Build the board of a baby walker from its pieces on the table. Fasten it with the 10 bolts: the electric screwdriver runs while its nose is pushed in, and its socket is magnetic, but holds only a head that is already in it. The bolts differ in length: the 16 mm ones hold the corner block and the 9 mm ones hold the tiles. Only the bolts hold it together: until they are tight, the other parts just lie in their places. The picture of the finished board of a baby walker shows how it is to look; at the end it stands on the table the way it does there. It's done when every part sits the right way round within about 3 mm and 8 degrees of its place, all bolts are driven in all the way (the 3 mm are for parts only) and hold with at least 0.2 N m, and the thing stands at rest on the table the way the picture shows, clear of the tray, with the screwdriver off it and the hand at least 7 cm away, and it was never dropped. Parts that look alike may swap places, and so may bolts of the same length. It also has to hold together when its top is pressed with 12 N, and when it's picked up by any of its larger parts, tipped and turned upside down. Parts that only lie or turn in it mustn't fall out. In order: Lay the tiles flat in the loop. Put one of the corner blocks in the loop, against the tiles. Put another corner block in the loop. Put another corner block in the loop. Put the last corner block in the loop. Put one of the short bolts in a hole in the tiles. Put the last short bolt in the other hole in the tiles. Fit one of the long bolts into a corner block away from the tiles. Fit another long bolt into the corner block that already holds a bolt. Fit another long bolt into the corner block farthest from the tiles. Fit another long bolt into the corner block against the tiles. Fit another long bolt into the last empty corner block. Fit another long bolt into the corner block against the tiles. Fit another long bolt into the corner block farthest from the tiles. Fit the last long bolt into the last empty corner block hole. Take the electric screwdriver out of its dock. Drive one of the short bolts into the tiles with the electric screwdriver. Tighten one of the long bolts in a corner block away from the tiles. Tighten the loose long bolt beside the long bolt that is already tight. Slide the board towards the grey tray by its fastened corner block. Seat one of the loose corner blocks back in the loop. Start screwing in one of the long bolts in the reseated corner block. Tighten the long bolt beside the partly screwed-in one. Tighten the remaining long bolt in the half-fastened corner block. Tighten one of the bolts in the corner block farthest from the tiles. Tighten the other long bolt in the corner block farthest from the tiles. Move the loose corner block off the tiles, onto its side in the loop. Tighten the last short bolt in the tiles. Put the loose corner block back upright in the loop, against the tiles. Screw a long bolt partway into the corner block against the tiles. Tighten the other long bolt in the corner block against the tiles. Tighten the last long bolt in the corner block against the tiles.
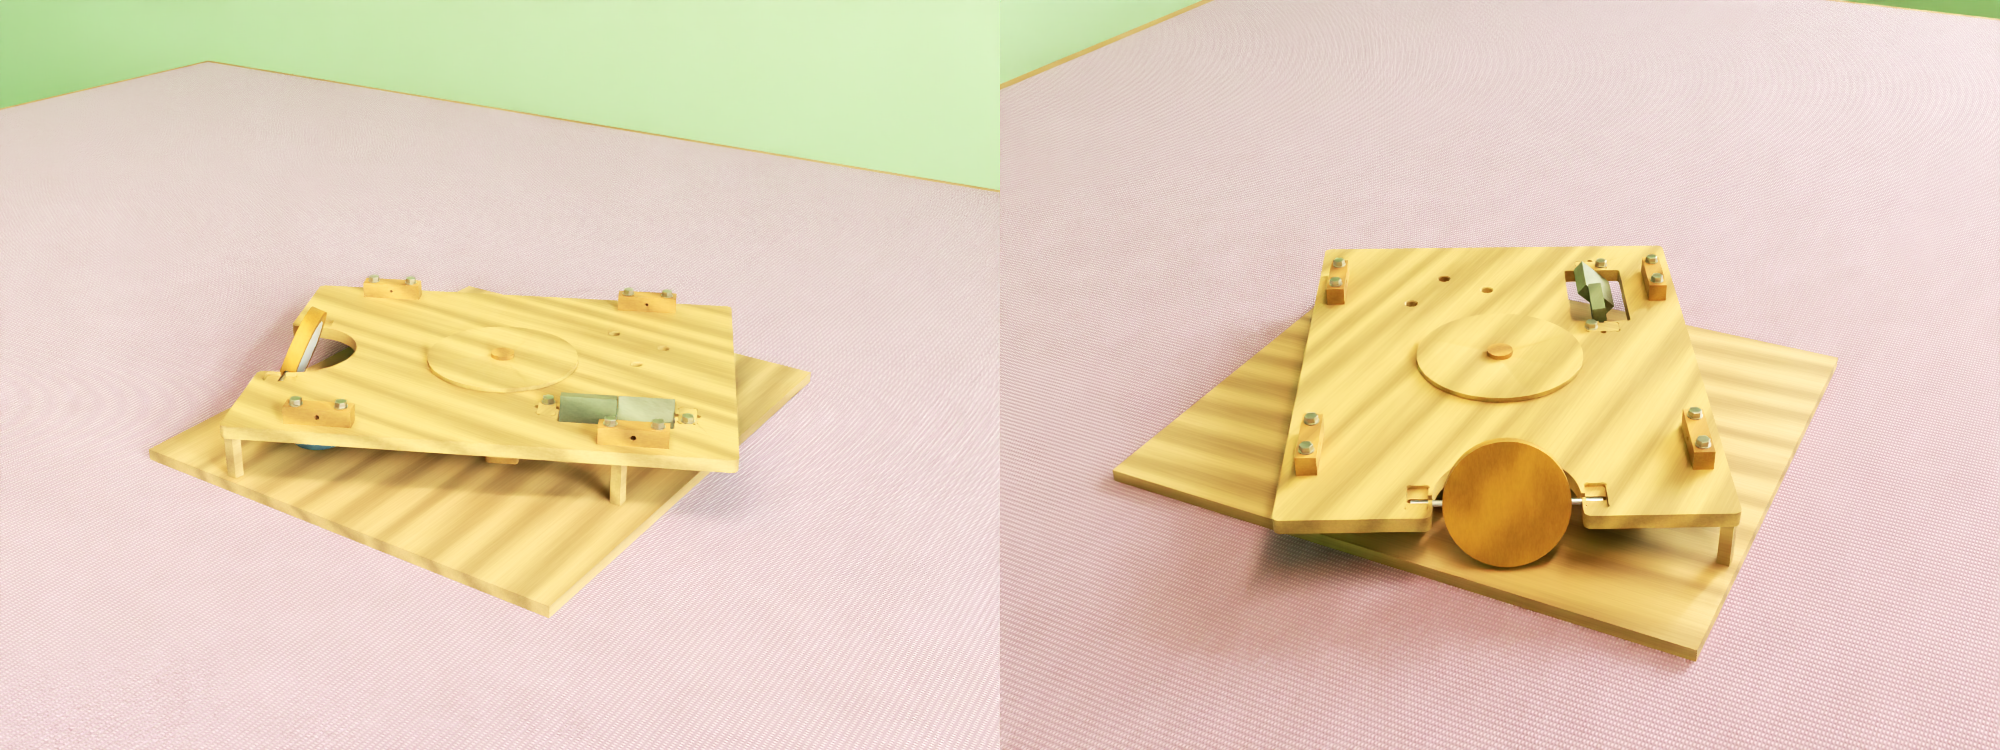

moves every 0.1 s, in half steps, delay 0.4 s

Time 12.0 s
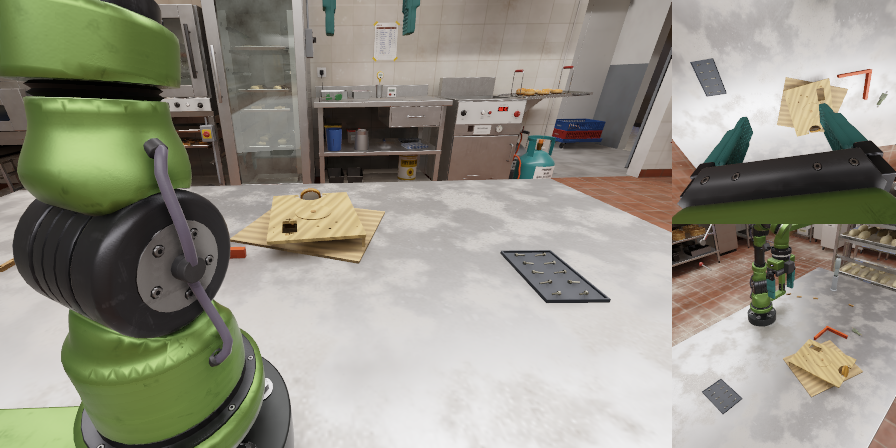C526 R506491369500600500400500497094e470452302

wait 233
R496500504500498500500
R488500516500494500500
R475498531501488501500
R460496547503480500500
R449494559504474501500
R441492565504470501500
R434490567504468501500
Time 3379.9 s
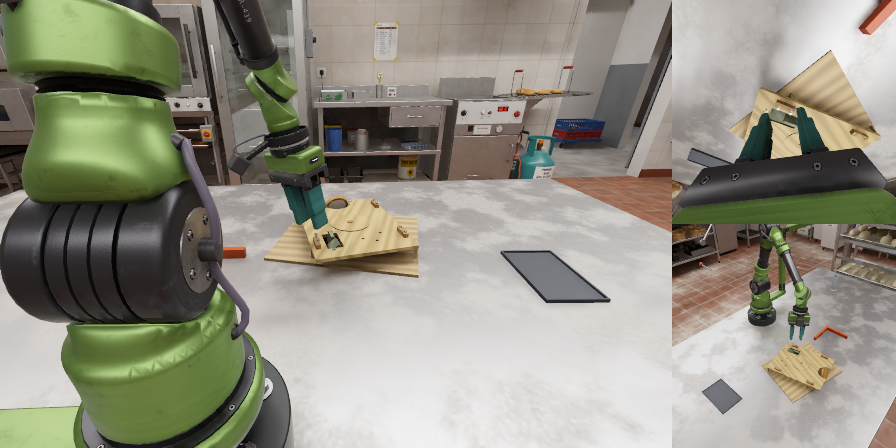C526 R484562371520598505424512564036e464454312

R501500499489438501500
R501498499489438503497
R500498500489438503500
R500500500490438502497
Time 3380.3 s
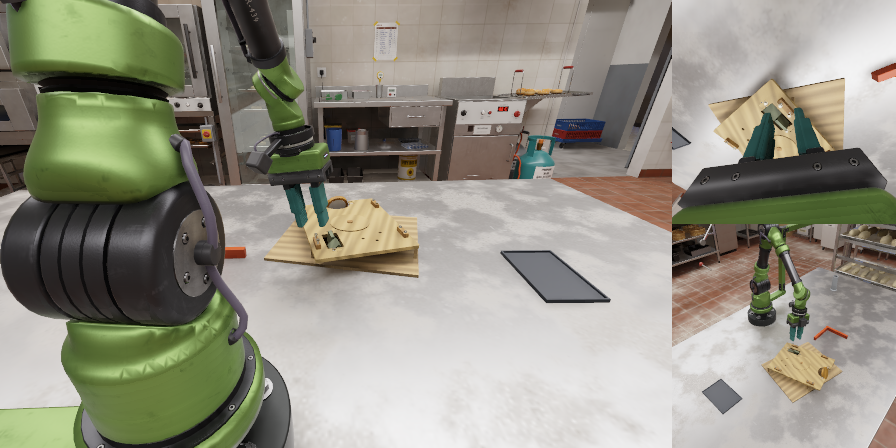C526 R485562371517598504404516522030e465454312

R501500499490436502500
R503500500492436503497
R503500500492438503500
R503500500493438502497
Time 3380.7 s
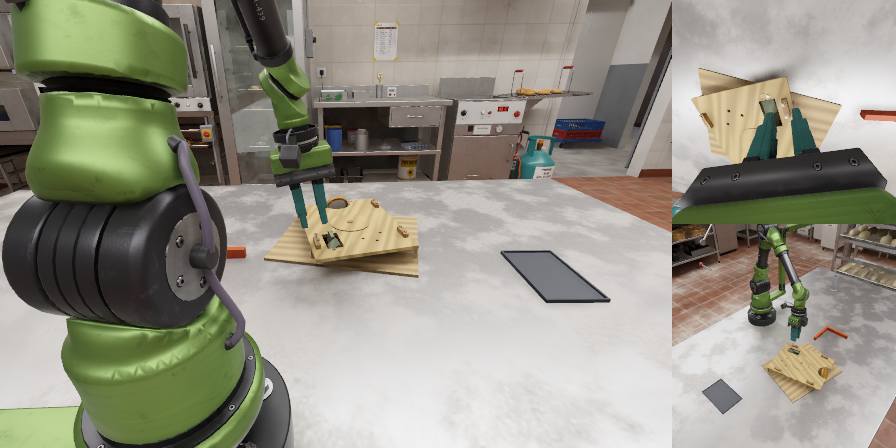C526 R485562371514599503404514476024e467454312

R503500500493436502500
R503500500494436503500
R501502499494438503500
R501502499494438503500
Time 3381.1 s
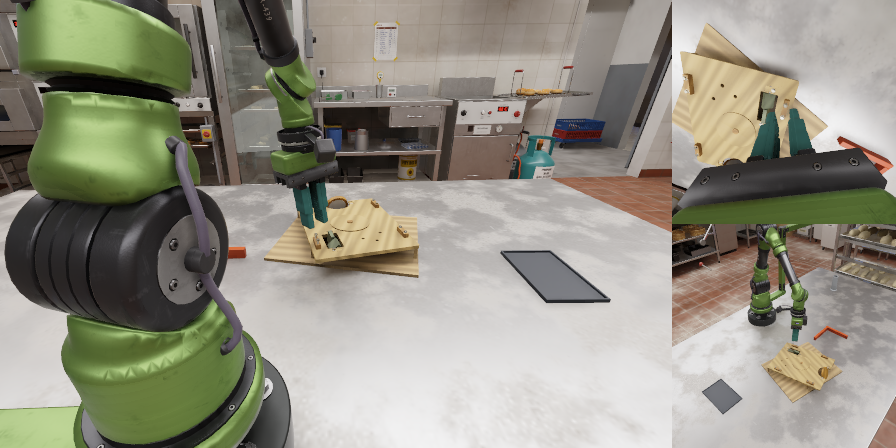C526 R485562371510599502425509435018e469454312

R501502499494438503500
R503504500494438503503
R503506500496436504500
R503508500496436504500
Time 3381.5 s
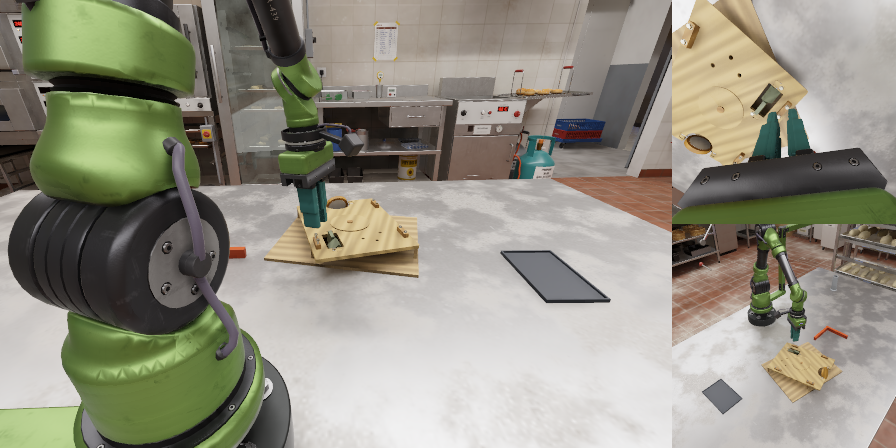C526 R486562371508600502462505408015e470454312

R501510499497436503500
R501510499497440503497
R501512499499446504500
R500512500499454504500
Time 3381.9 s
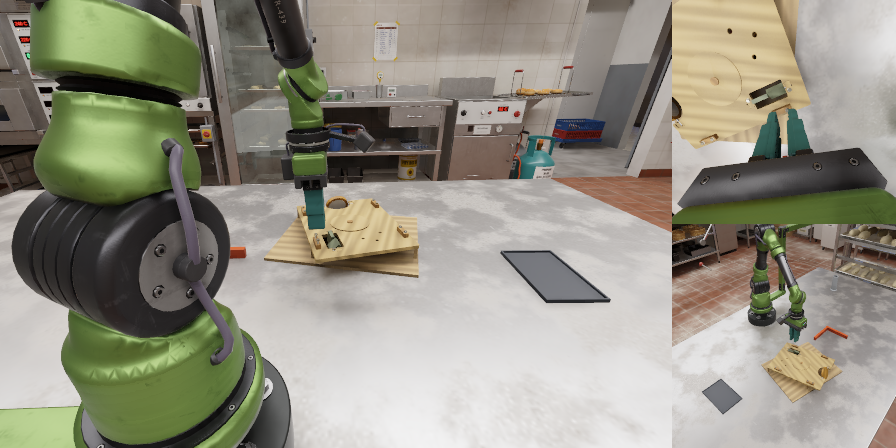C526 R486563371504600501507501400015e472454313

R501508499499468501500
R500504500500482500500
R500502500500492500500
hold
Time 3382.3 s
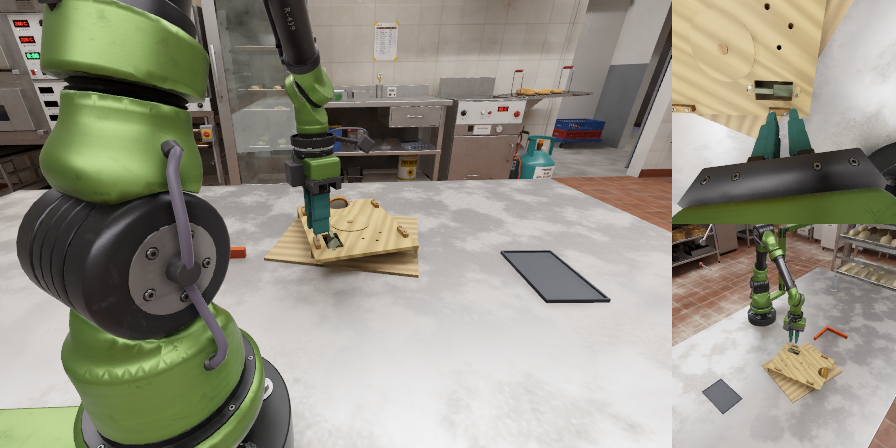C526 R486565371501600500549500413015e475455314

R501500499500500500503
hold
R500500500
hold
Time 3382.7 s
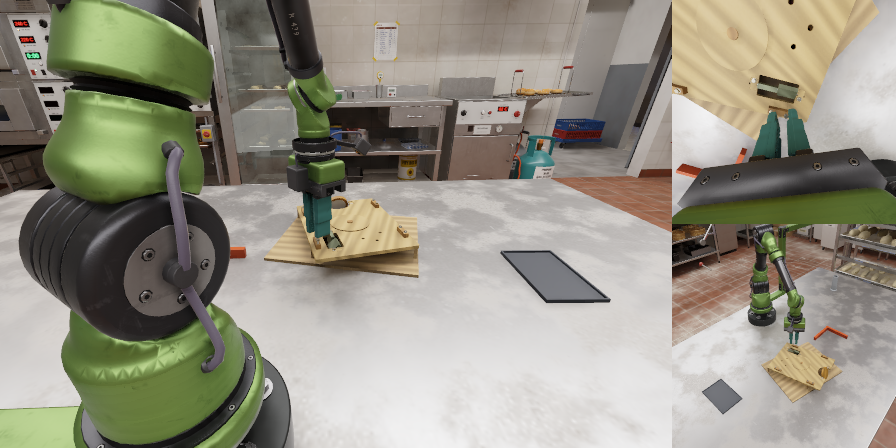C526 R486566371500600500562500422015e476456315

R500500500500500500497
hold
R500500500500500500497
hold
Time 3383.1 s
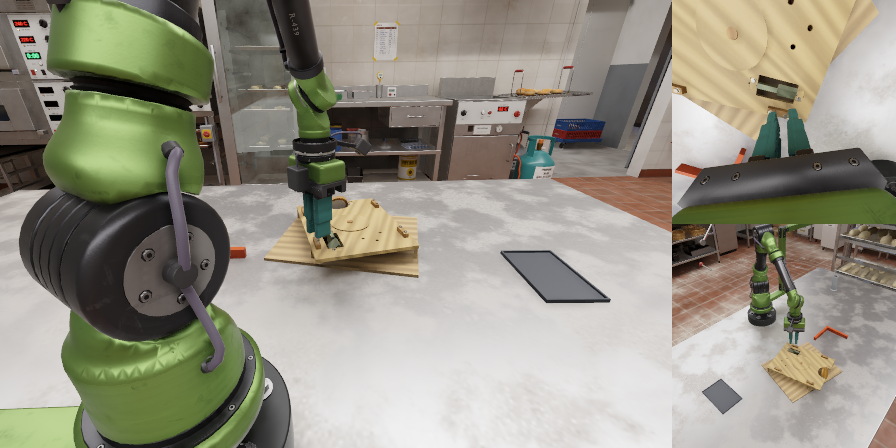C526 R486566371500600500563500422018e476456315

hold
hold
hold
hold
R500500500500500500503
